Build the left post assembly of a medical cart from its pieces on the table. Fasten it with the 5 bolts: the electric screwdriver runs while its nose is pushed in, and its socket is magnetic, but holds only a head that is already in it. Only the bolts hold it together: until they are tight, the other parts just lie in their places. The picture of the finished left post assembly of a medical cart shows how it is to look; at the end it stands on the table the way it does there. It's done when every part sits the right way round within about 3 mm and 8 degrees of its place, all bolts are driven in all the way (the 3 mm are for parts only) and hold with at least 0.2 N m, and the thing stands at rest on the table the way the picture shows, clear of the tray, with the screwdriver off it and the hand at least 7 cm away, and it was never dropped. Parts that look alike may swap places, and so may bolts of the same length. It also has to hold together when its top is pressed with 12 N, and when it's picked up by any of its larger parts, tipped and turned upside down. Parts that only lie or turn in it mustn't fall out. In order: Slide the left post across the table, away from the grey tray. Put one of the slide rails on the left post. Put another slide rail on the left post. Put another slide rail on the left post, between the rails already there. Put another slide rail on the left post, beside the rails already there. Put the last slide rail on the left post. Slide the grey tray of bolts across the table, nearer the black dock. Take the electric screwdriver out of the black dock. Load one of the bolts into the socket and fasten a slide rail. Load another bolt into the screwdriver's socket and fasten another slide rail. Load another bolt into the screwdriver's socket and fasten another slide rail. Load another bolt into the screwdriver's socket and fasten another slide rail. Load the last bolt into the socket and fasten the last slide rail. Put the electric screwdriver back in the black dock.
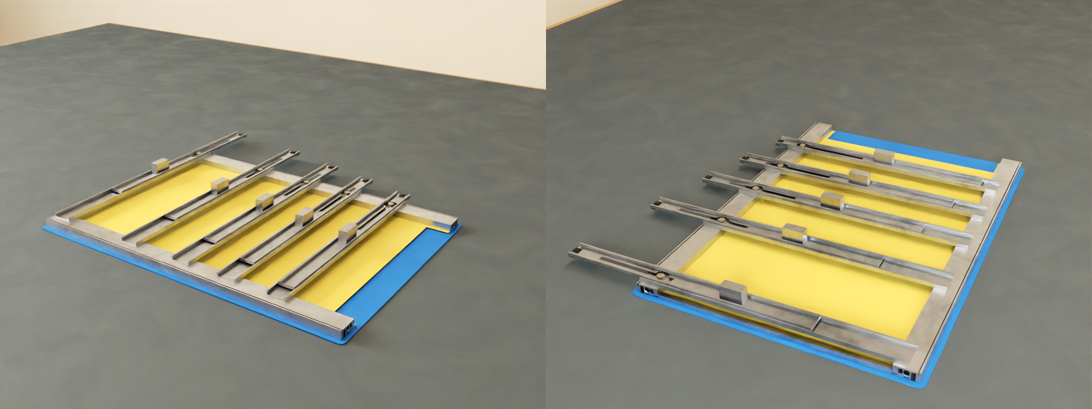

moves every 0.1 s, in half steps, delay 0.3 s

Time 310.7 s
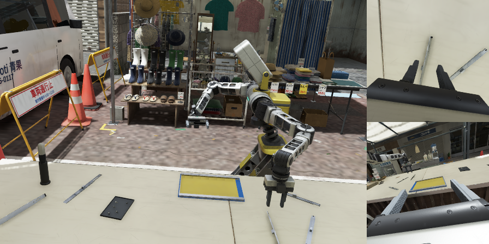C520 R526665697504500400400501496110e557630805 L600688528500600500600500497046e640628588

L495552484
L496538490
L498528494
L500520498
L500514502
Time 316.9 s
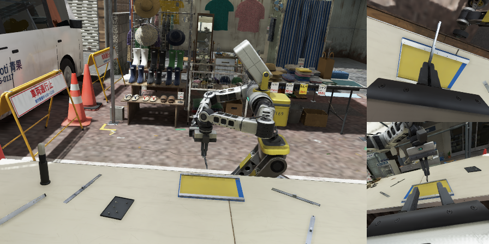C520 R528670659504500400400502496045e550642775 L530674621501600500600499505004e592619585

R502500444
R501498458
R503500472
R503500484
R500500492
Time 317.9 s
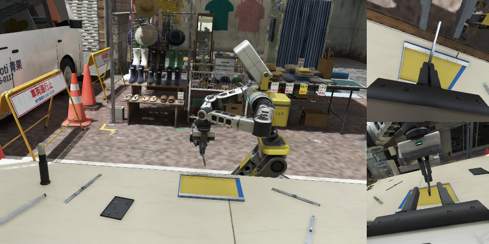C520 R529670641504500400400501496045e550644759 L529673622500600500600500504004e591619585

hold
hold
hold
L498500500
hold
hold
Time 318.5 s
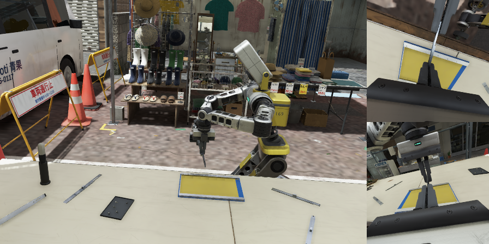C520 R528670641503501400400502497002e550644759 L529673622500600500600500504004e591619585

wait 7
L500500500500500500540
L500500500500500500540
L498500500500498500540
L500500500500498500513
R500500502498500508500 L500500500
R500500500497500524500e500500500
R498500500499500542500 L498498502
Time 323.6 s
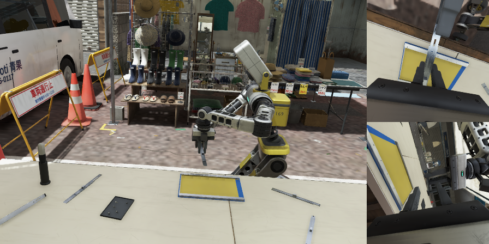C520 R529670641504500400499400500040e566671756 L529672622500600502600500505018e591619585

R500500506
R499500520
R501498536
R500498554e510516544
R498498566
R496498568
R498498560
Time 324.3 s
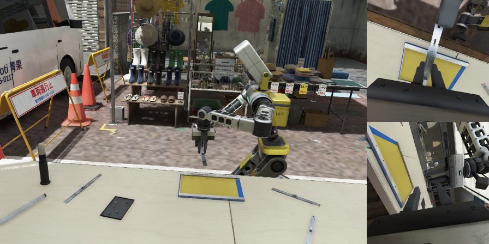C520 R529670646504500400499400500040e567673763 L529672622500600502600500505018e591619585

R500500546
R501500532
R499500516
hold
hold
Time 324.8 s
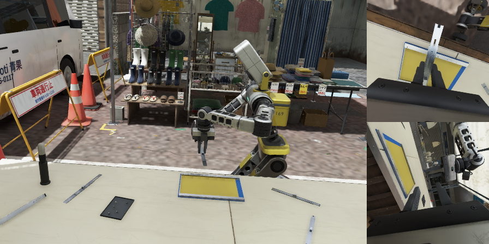C520 R528669662504500400499400500040e570675775 L529672622500600502600500505018e591619585

hold
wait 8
L506506494500502500500
L512514488
L521526477500504500500
L527536465498506500500
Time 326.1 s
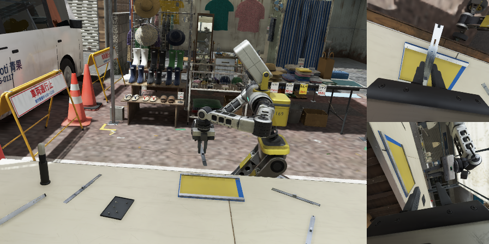C520 R528669663504500400499400500040e570675775 L530673622500600502600500504018e592619585

L540548455498506500500
L548558452498508500500
L548562454498508500500
L540564457498506500500
L529558471500504500500
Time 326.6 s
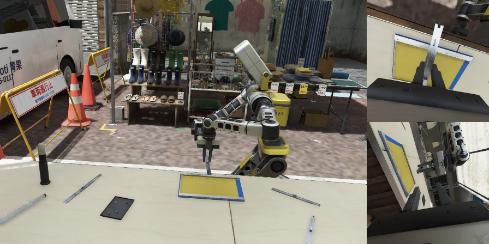C520 R528669663504500400499400500040e570675775 L538684612500600501600500499018e604622582

L519548483500502500500
L508534492
L502522498
L500512500
hold
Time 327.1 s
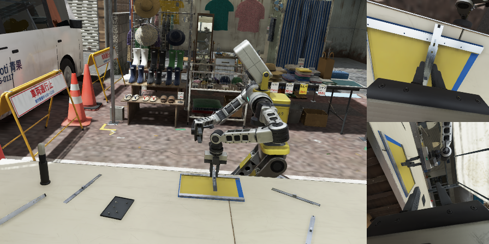C520 R528669663504500400499400500040e570675775 L545699605500600500600500495018e610623582

hold
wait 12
L498502502
L496504504
L492508504
L488510506
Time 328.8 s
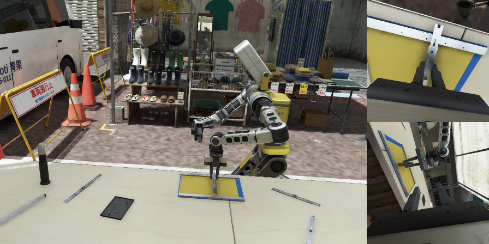C520 R528669663504500400499400500040e570675775 L545700605500600500600500495018e610623582

L486512508
L486514506
L488514504
L494512502
L498508502
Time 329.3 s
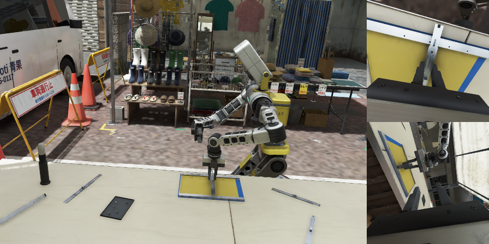C520 R528669663504500400499400500040e570675775 L542703607500600500600500495018e605623582

L498504500
hold
hold
L500500500
hold
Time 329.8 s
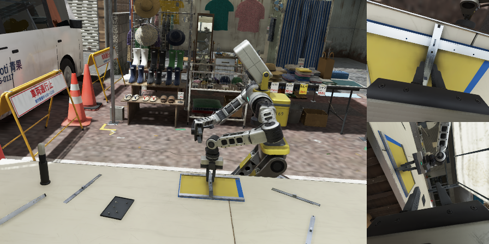C520 R528669663504500400499400500040e570675775 L541705607500600500600500495018e603623583

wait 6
L500502500
L502506502
L502508502
L502506500
L502506498
L502508500
L502510500
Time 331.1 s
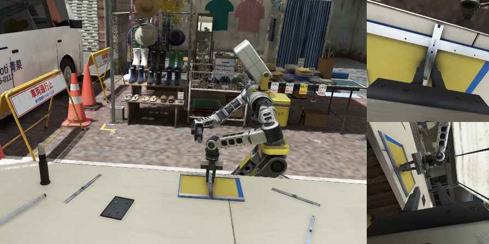C520 R528669663504500400499400500040e570675775 L541706607500600500600500495018e603623583

L500500500
hold
hold
hold
hold
hold
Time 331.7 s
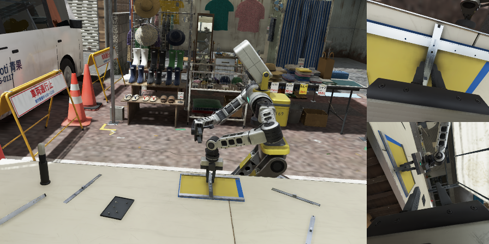C520 R528669663504500400499400500040e570675775 L541706607500600500600500495018e603624583

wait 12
L500500500500500500514
L502500498
hold
hold
hold
hold
hold
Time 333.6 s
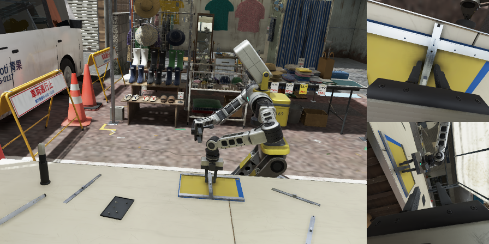C520 R528669663504500400499400500040e570675775 L541706607500600500600500495032e603623583

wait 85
L500500500500500500468
hold
hold
hold
hold
hold
hold
hold
hold
hold
hold
hold
hold
hold
hold
hold
L498498500
L500496502
L500496506
L502496508
L502496510
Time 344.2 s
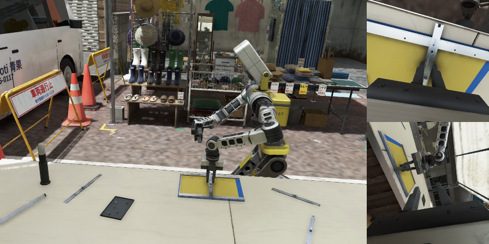C520 R528669663504500400499400500040e570675775 L541706607500600500600500495018e603623583

L502496510
L500498512
L500500510
L500502506
hold
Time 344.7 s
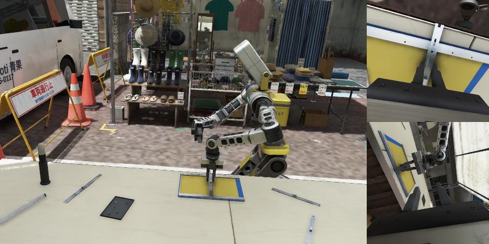C520 R528669663504500400499400500040e570675775 L541705610500600500600500495018e602623583

hold
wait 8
L500502500
L500504500
L500506498
L500508498
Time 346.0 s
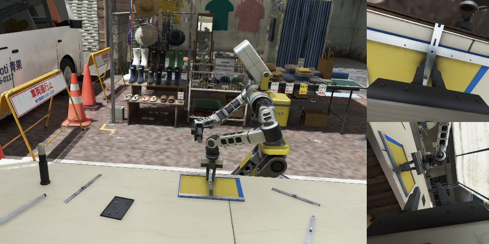C520 R528669663504500400499400500040e570675775 L541706611500600500600500495018e602623583

L502508500
L500500500
hold
hold
hold
hold
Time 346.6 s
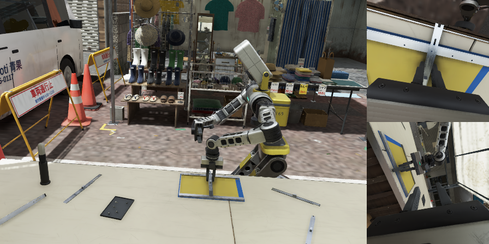C520 R528669663504500400499400500040e570675775 L541706610500600500600500495018e602624583

hold
hold
hold
hold
hold
hold
hold
hold
hold
L500500502
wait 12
L498500498
hold
hold
hold
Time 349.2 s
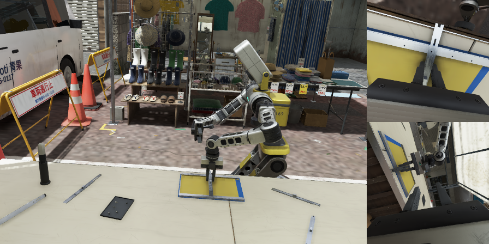C520 R528669663504500400499400500040e570675775 L541706611500600500600500495018e602624583

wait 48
L500500500500500500514
hold
hold
hold
hold
hold
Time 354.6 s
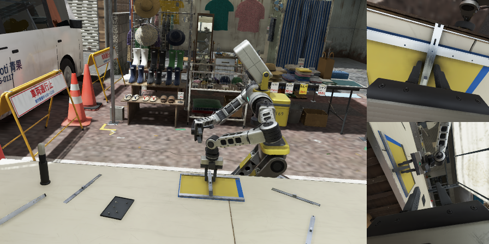C520 R528669663504500400499400500040e570675775 L541706611500600500600500495032e602624583

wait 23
L500498500
L500490500
L500480496
L505470484500502500500
L511462470500504500500
L520460455500508500500
L524462439500512500500
L531468425500512498500
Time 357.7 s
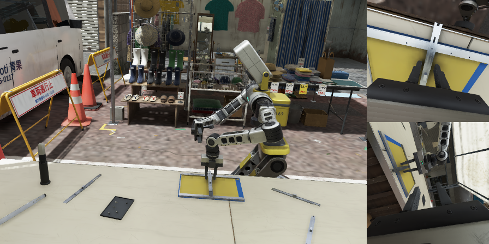C520 R528669663504500400499400500040e570675775 L542700607500600500600500494032e606623582

L533476415500514498538
L535482411500516500500e552506504
L537482409498516500500
L541480411498516500500
L543478411500516500500
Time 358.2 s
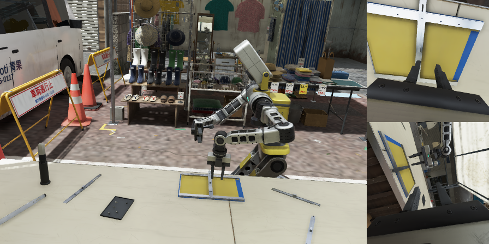C520 R528669663504500400499400500040e570675776 L550692587500600501598500481070e621623583

L539482411500516500500e526504505
Re504496498 L533484413500516500500
L533482409498516498500e504504502
L535480407498516498500
L533482417498514500500
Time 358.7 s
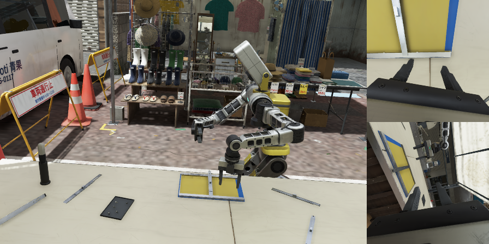C520 R528669663504500400499400500040e569675776 L561687562500600501594501467070e629623584

L528482431498512500500
L524488451500508500500
L515494467500506500500
L507498482
L502498494
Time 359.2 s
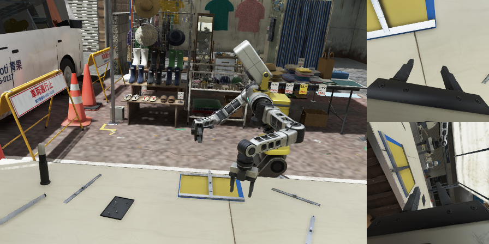C520 R528669663504500400499400500040e570675776 L569682543500600500590500456070e628623584

hold
L500500500
hold
hold
B498500500
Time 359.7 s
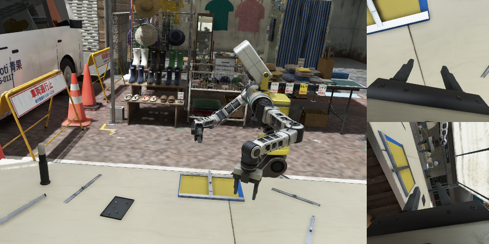C520 R528669663504500400499400500040e570675776 L571682540500600500589500455070e628623584

R500500502 L498500502 B488500497
R500500504 L494500504 B472500494
R500498508500502500500 L492498504500502500500 B458500491
R500498508 L490498504 B449501490
R498498506500502500500 L488500504500502500500 B445501489
L492500504 B448500490
R500500502 L500500502 B456500491
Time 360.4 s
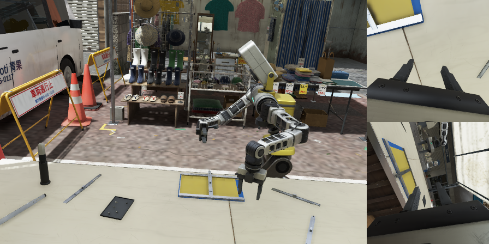C520 R540669665501500400498400500040e588675776 L579682541500600500588500452070e639623582

R498502500 L502500500 B469500493
R498502494 L506502494 B485500497
R500502490500498500500 L510502492500498500500 B492500501
R502502488500496500500 L516500493500496500500e514508502 B484500506
R509498484500496500500 L526500489500496500500 B467500512
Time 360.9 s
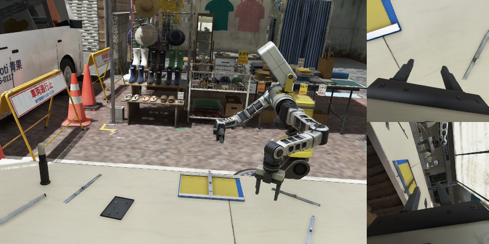C520 R563669666497500400499400500040e610675776 L597682540500600500586500449070e656623580

R513496480500496500500 L532498487500496502500 B453500516
R511498482500496502500 L528500489500496500500 B446499518
R506500490 L516500495500496500500 B445499518
R502500498500498500500 B451499516
R498502502500500498500 L498500502500500500500 B462500513
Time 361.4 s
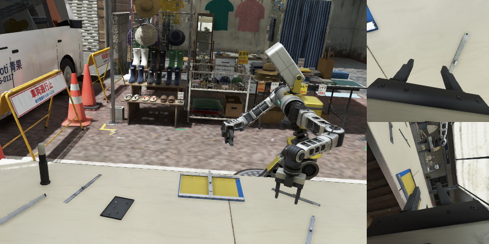C520 R585669655506499400499400501040e625675767 L629682533500600500590500456070e684624578

R492502508500502498500 L486500506500502500500 B478500508
R490502514500504500500 L476500507500504498500
R489502516500504500500 L472500509500504498500
R492502512 L478502507500504500500
R498498506500502500500 L490500504
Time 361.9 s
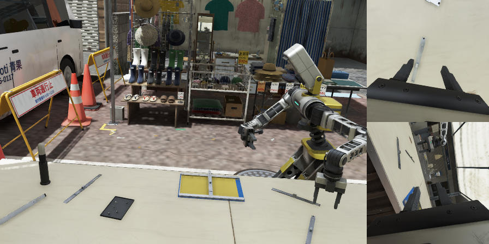C520 R604669650509499400499400500040e640675765 L653682530499600500592501460070e706623577

L498500500
hold
hold
hold
hold
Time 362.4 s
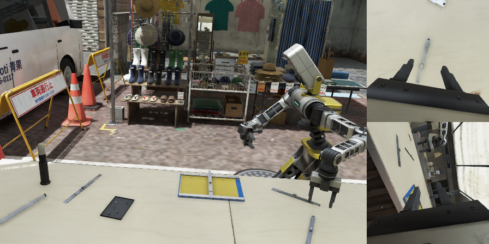C520 R602669653507499400498400500040e639676766 L648682531500600500591500458070e704623576

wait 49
L500502500500500500476
L498512498
L494526496500502500500
L490540496
L486550498500504500500
L488558498500504500500
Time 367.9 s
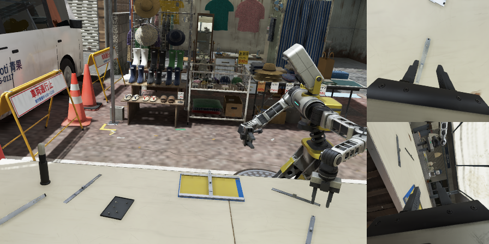C520 R602669653507499400498400500040e639676766 L648684530500600500590500457046e703623576

L490562494500504500500
L492558494
L494548498
L496536498
L498524498
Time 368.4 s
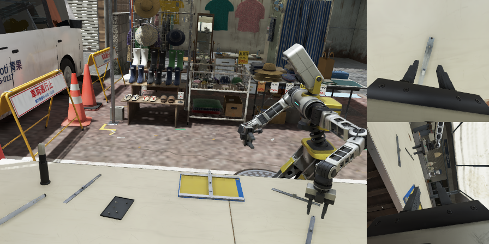C520 R602669653507500400498400500040e639676766 L645698529500600500589500455046e696624575

L498514500
L500508498
hold
hold
hold
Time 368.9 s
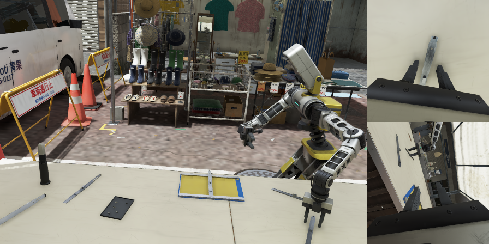C520 R602669653507500400498400500040e639676766 L644706529500600500589500455046e693624575

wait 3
L500502500
L500506500
L500508500
L500510500
L498510500
L500500500
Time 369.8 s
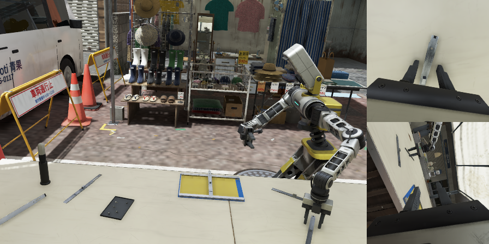C520 R602669653507499400498400500040e639676766 L644707529500600500589500455046e692624574

hold
hold
hold
hold
hold
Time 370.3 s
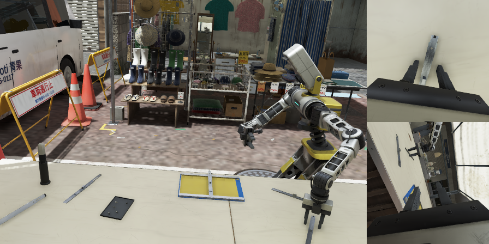C520 R602669653507499400498400500040e639676766 L644707529500600500589500455046e692624574

hold
L498500500500500500460
L498500500500500500460
L500500500500500500460
L502500500500500500491
L500500500500500500491
L500500500500500500491
hold
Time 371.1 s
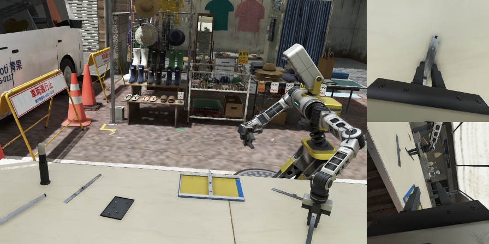C520 R602669653507499400498400500040e639676766 L644707529500600500589500455018e692624574

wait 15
L498494502
L496482502
L492472508
L483466517500498500500
L471468531500494500500
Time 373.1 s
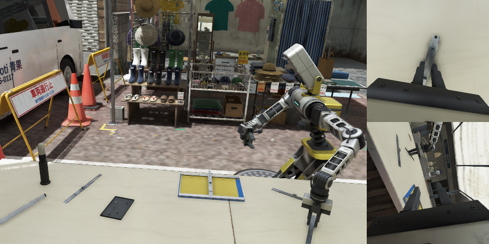C520 R602669653507499400498400500040e639676766 L643705529500600500589500455018e693624575

L456472543500492500500
L444480556500492500500
L434488566500490500500
L432492570500488500500
L432490568500488500500
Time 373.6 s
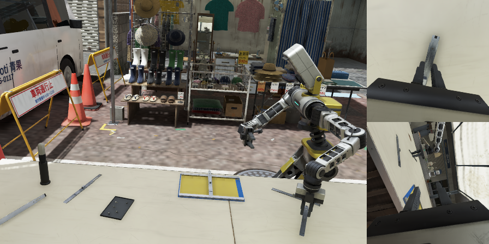C520 R602669653507499400498400500040e639676766 L634698538500600500591500459018e693623575

L432488570502490500500
L429490572502490500500
L430492570500488500500
L432492568500488502500
L436494568500490502500
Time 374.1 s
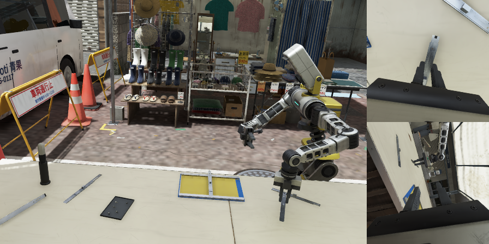C520 R602669653507499400498400500040e639676766 L615695557500600501595500469018e683623574

L436494566500490500500
L432494566500488500500
L430494566500488500500e429496520
Re500500500 L430496568500490500500
L432496570500490502500e429496528
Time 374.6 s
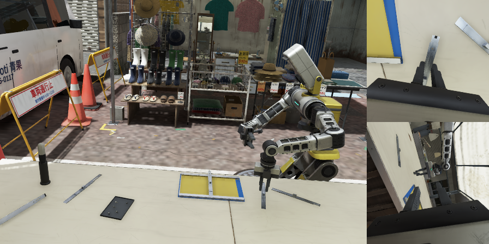C520 R602669653507500400498400500040e639676766 L595693578500600500598500481018e667624577

Re498504502 L434494570500488502500
L434490568500488502500e431494536
Re496506502 L442500560500490500500
L448504550500492500500e445496536
L465520537500494500500
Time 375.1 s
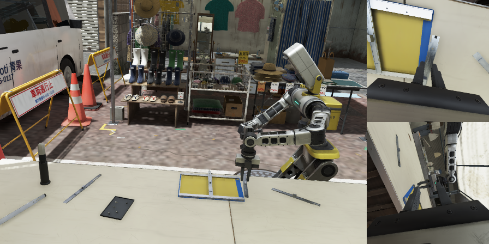C520 R602669653507499400498400500040e640675766 L576692596500600500600500491018e648624584

L477522523
L492526512
L496522504
L498514500500498500500
hold
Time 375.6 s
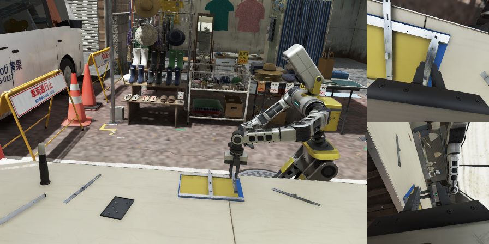C520 R602669653507500400498400500040e639676766 L569697603500600500600500495018e638625591

hold
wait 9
L498502502
L496504504
L492506510
L490510514
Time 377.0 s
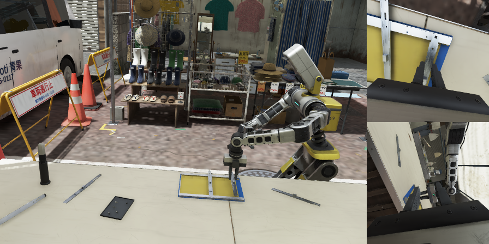C520 R602669653507499400498400500040e639676766 L569699604500600500600500496018e638626592

L485514516
L485516516
L488516514
L492512508
L494508504
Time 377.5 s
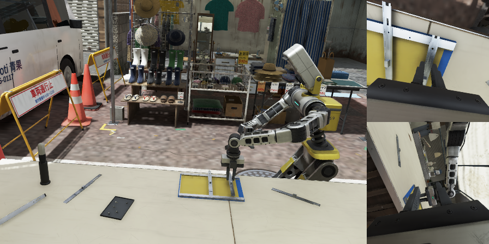C520 R602669653507499400498400500040e639676766 L566702607500600501600500496018e634628595

hold
L500502500
hold
hold
hold
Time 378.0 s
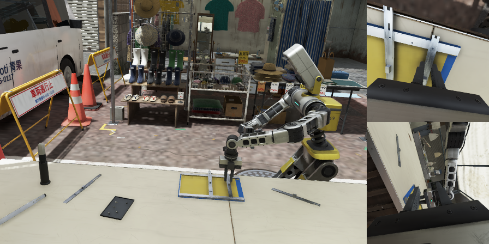C520 R602669653507499400498400500040e639676766 L564704608500600500600500496018e633629597

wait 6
L500500502
L500504502
L500506502
L500506500
L500506500
L500508500
L500510502
L500500500
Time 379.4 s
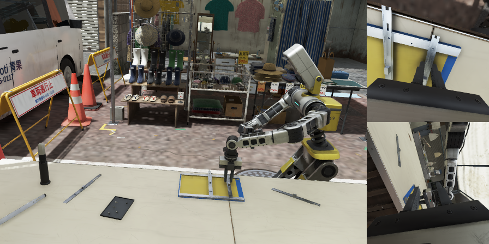C520 R602669653507499400498400500040e639676766 L564705608500600500600500496018e633630597

hold
hold
hold
hold
hold
hold
